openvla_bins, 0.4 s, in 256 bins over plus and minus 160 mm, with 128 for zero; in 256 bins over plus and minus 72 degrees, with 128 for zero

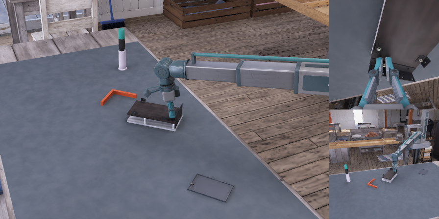R 32 19 1896, 14 83 54, -5 -54 84, 6. Base. Camera 1097, 2 -84 -54

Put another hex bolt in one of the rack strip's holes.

128 128 129 128 128 128 14 128 128 128
